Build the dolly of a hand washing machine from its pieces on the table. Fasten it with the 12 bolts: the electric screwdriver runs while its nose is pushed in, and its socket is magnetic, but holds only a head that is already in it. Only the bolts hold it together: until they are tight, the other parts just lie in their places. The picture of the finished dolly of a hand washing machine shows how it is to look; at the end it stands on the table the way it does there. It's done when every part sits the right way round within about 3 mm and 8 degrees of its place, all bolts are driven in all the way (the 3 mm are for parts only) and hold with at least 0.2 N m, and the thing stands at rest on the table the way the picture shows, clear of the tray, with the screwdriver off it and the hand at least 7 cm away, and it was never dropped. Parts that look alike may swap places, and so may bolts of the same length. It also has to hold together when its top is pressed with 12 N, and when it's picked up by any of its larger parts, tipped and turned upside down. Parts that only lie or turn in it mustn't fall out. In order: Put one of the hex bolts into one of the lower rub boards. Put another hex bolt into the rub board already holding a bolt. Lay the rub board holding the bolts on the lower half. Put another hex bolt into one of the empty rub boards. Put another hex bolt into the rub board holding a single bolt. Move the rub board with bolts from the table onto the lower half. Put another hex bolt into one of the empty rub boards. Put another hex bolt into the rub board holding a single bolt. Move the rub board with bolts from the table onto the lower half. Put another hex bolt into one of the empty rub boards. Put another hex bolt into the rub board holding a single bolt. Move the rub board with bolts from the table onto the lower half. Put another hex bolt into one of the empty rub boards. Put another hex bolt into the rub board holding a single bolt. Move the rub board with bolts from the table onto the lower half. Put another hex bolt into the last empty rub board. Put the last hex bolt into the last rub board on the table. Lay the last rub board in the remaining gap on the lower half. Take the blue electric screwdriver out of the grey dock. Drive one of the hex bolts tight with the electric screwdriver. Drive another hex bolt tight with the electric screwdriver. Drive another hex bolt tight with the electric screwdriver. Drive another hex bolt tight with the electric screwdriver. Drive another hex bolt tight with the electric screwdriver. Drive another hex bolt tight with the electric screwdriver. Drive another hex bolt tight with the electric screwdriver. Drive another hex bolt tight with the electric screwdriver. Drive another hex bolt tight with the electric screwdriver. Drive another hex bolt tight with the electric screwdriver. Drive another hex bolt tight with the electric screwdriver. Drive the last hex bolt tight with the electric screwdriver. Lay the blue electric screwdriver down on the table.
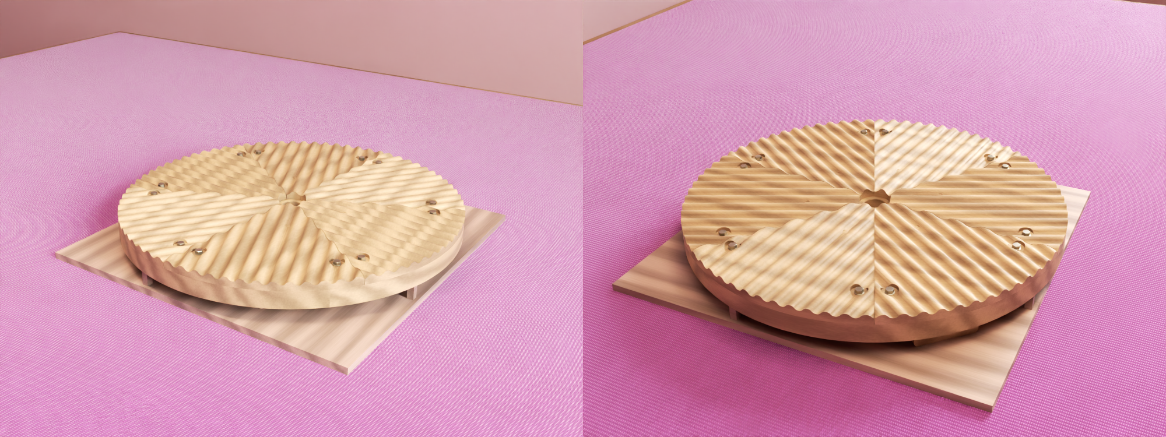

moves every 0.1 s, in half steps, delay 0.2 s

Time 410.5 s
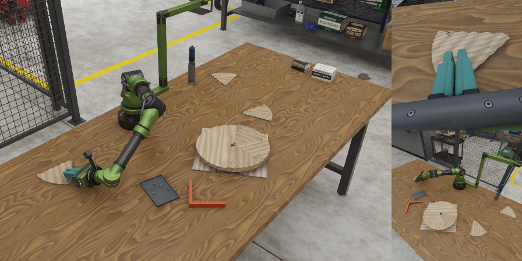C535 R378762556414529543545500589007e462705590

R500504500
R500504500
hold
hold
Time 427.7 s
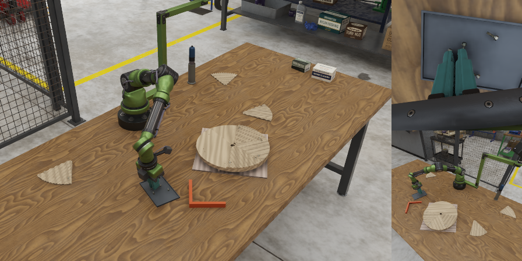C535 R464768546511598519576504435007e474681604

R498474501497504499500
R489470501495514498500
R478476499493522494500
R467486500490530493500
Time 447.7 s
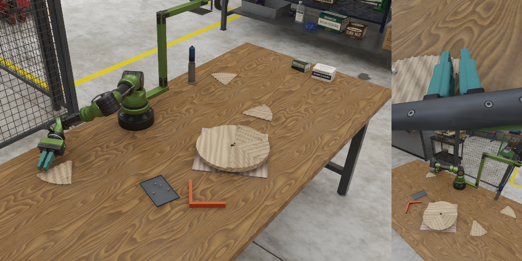C535 R354760561485532406401490512014e421701586

R502494499520486528540e524506495
R503494501518486529540
R504494500518484529533
R504494498519482527500
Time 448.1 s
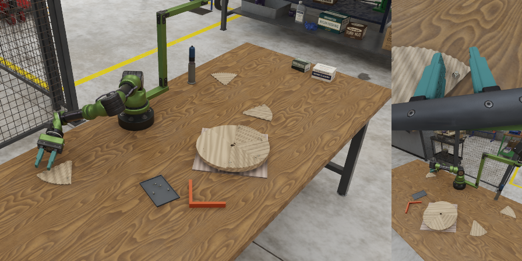C535 R354759561487542410405468499050e426701585

R504494498519482527500
R504494498519482527500
R504494500519480527500e519506498
R504494500518480525500
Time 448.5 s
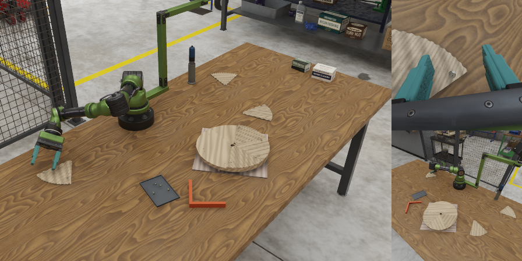C535 R355758561489552416415451481069e430701585

R504494500518480525500
R504494498518478525500
R504494498515478524500
R504494498517478523500e511504499
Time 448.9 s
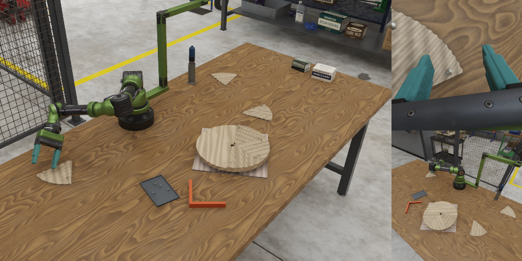C535 R356756561491562422430440461069e433701584

R504492500517476523500
R504492500517476523500
R504494500516474521500
R504494500516474521500
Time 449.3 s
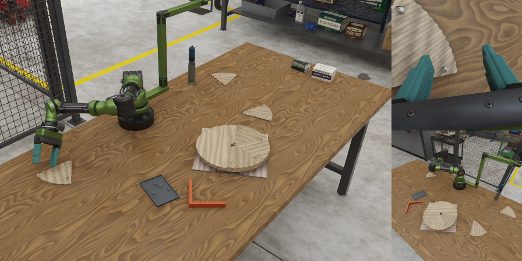C535 R357755561492570429449436442069e436701585

R503494501516474521500
R504494500517474518500e507500501
R504494500517472518500
R504494500517472518500
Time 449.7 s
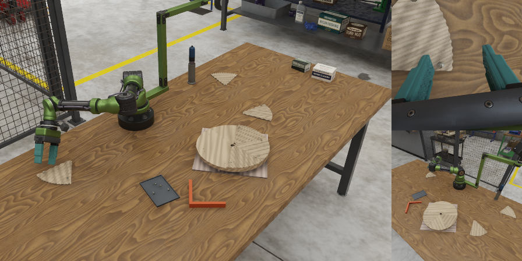C535 R358754561494577437472438427069e437700585

R506494499516472517500
R506494499516472517500
R506494499515470517500
R506494499516470515500e505496502
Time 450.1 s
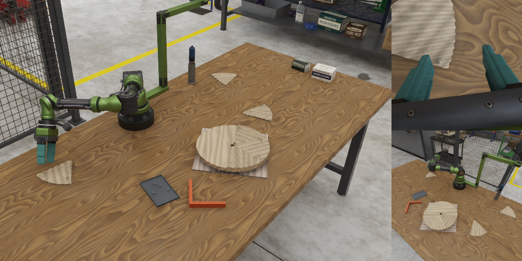C535 R359752561496584446496446416069e439698585

R506496499516470515500
R508498498516470515500
R507496497515468513500
R507498497517468512500
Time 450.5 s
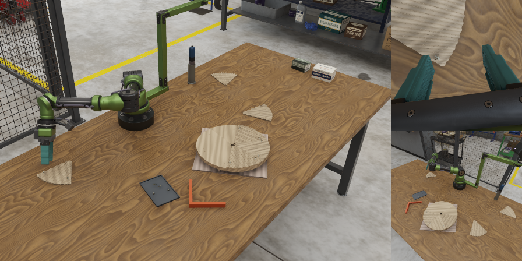C535 R360752560497590456522457412069e440697586

R508500498516468510500
R510500498516468510500e504498500
R510502498516468510500
R508504498515468509500
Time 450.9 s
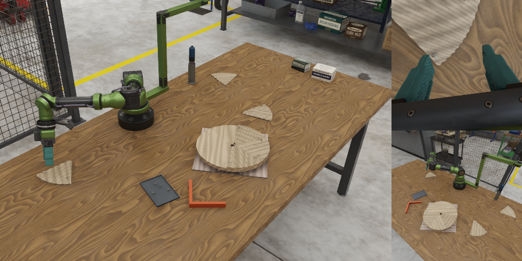C535 R362751560499594466546470416069e441695586

R508504498514468507500
R507504497515468509500
R507504497515466509500
R506504499514466507500e498498501
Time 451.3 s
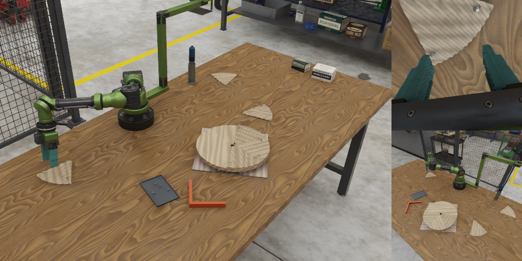C535 R364752559499597477567483428069e441694587

R506504499515466504500
R508506498515466504500
R508506498514468502500
R506506499514470502500
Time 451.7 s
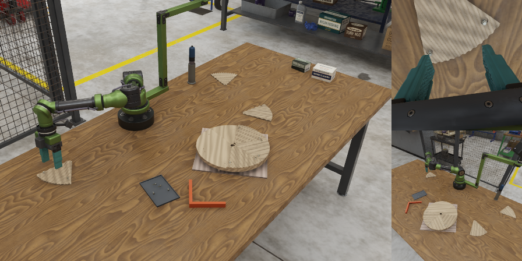C535 R366753559500599487584493446069e441693587

R504506500512472501500e496502500
R506504499509476500500
R504504498509482500500
R502502499506488499500
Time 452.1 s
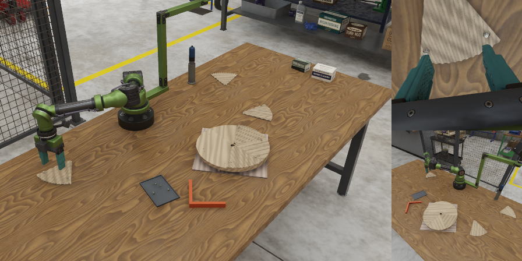C535 R367755559501600496593498464069e440692587

R502500499502494499500
R500500500500498500500
R500500500
hold
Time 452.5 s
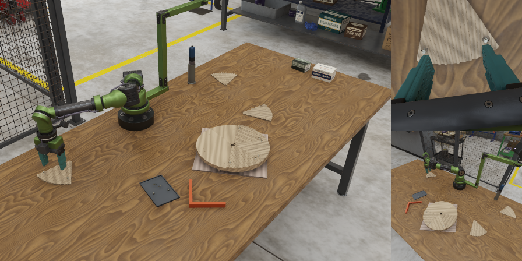C535 R367755559501600499595499470069e440692587

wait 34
R500502500
R498516501
R498532501
R496538502
R496538502
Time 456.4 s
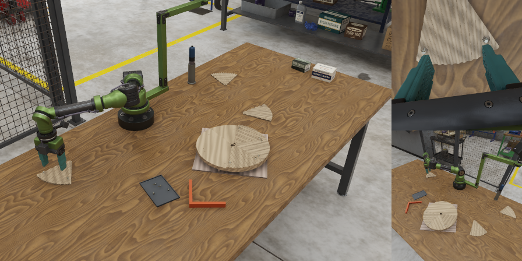C535 R367757559501600499595499470069e439694587

R496530502e501524493
R498520501
R500516500
R500516500
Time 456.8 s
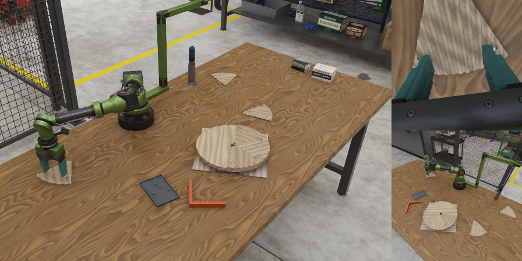C535 R366764559501600499595499470069e439698585

R500510500
hold
hold
hold
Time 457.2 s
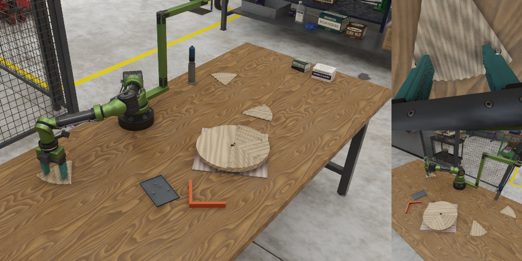C535 R366767559501600499595499470069e439699585

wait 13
R500500500500500500510
hold
hold
hold
hold
hold
R500500500500500500504
hold
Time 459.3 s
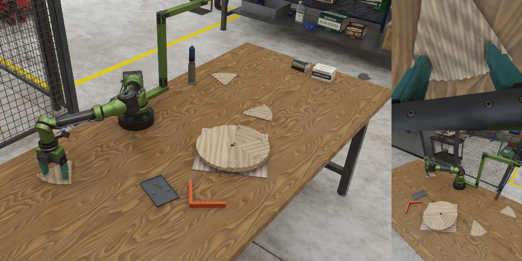C535 R366767559501600499595499470079e439699585

R500500500500500500503
hold
hold
hold
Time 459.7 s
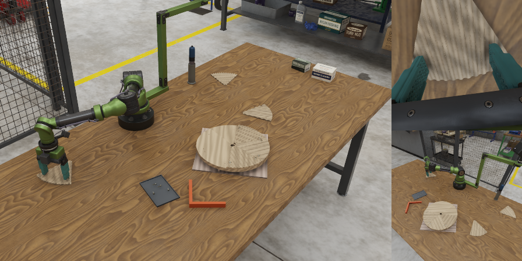C535 R366767559501600499595499470086e439699585

R500500500500500500508
hold
hold
hold
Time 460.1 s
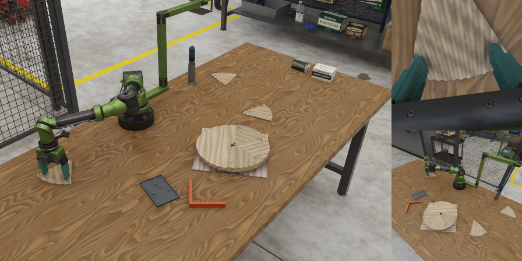C535 R366767559501600499595499470088e439699585

hold
hold
hold
hold
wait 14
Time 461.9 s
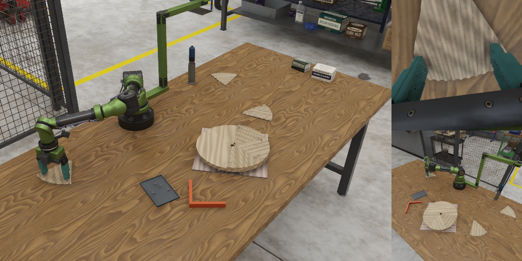C535 R366767559501600499595499470088e439699585

hold
hold
hold
hold
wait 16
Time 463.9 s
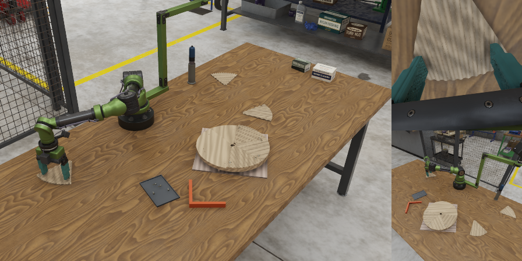C535 R366767559501600499595499470088e439699585

hold
hold
hold
hold
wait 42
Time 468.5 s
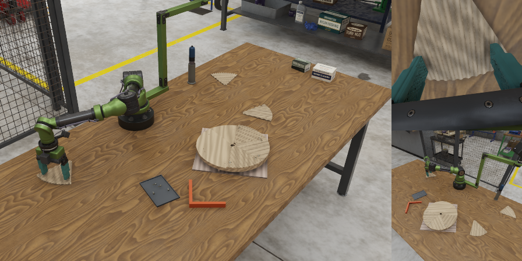C535 R366767559501600499595499470088e439699585

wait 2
R500498500
R500482500
R504468500500498500500
R517464503501486502500
R531466505500476500500
R548478509500468500500e544472515
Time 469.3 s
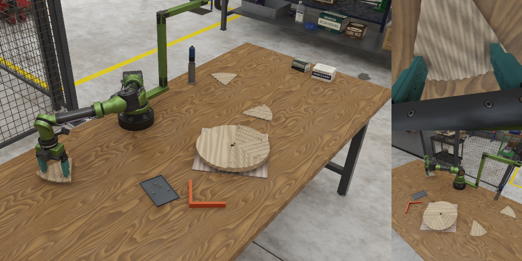C535 R368761559500600499596500474088e441695586

R559488513500464500500
R563492513502462499500
R565492512502462499500
R565492512500464500500
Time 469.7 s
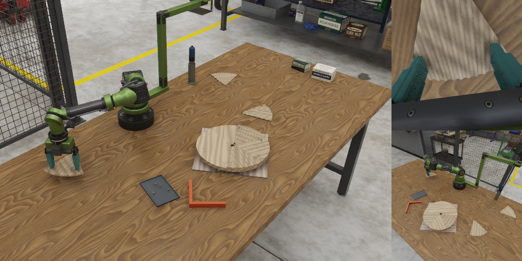C535 R380758561500600499600500499088e451688590

R565492512500464500500e553478528
R562494511502462499500
R562494511502462499500
R563492513500464500500
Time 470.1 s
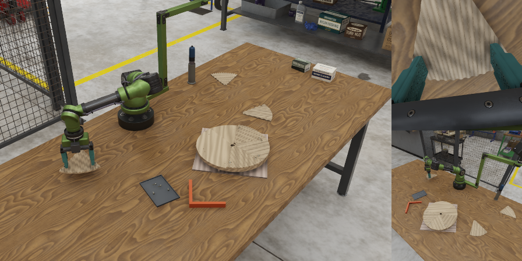C535 R394756564500600499596500527088e463683597

R564492514500464500500
R562492515502464499500e541478541
R563494517502464499500
R561494518500462500500
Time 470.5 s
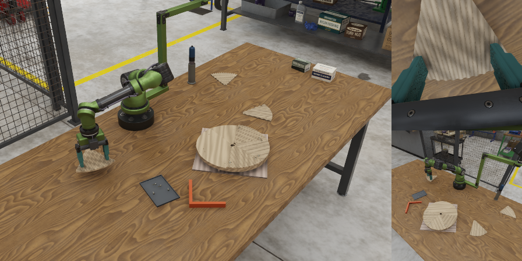C535 R407755567500600499585500552088e472677606

R561494518500462500500
R561494518502464499500e531480547
R562494520502464499500
R560494521500462500500
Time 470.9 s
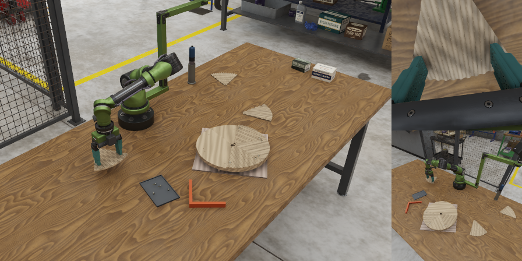C535 R421753571500600499568500574088e479672616

R560494521500462500500e523480553
R559496523502464499500
R560496525502464499500
R560496525500462500500e515484557
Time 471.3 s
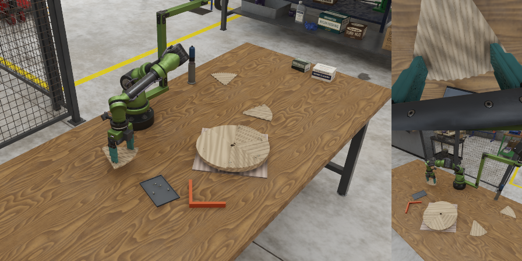C535 R434752575500600500545500590088e485668628

R560496525500462500500
R558498526500464500500
R558498526502464499500e506486552
R559498528502464499500
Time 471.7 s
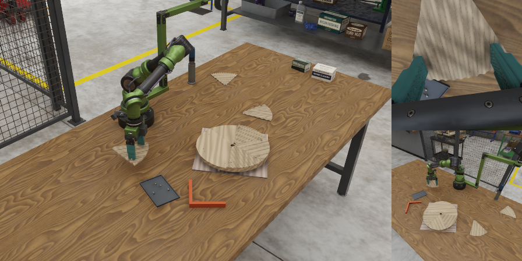C535 R447752581500600499518501598088e487664641

R557496529500464500500
R559496528500462500500e498488552
R561498527502462499500
R561498527501464497500e497492546
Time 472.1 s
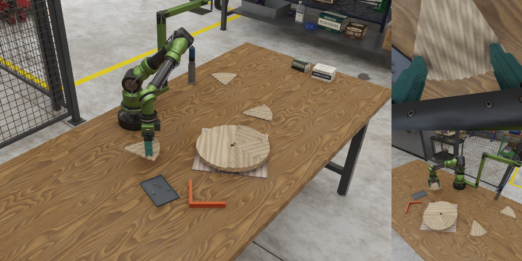C535 R460751587500600500490500600088e488661652

R560496530499464498500
R558498530500462500500
R557498529500462500500
R558496530502464499500e473478528
